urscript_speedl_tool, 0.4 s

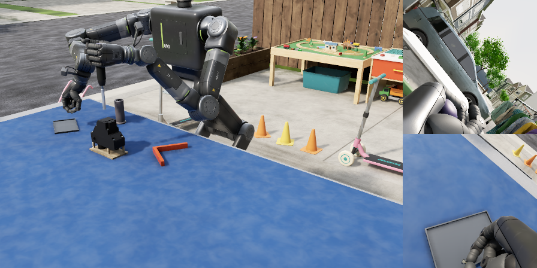R -528 596 1689, 15 96 -25, -85 25 46, 0, tips 18 40 106, 19 53 108, 7 43 69, -10 41 62, -21 40 55. L -401 272 1444, -99 -10 12, 10 13 99, 0, tips 35 -63 103, 20 -36 69, 5 -35 69, -9 -31 64, -22 -33 58. Base. Camera 1423, 0 38 93, 100 0 0

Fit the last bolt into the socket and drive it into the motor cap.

speedl(in_tool([0.005, -0.020, -0.018, 0.35, 0.19, -0.28]), a=5) # right
rq_move(255) # right
set_thumb([0.000, 0.000, 0.000]) # right
set_index([0.000, 0.000, 0.000]) # right
set_middle([0.000, 0.000, 0.000]) # right
set_ring([0.000, 0.000, 0.000]) # right
set_little([0.000, 0.000, 0.000]) # right
speedl(in_tool([0.015, 0.057, 0.040, -0.10, 0.00, 0.00]), a=5) # left
rq_move(255) # left
set_thumb([0.000, 0.000, 0.000]) # left
set_index([0.000, 0.000, 0.000]) # left
set_middle([0.000, 0.000, 0.000]) # left
set_ring([0.000, 0.000, 0.000]) # left
set_little([0.000, -0.005, 0.000]) # left
set_base([0.000, 0.000, 0.000])
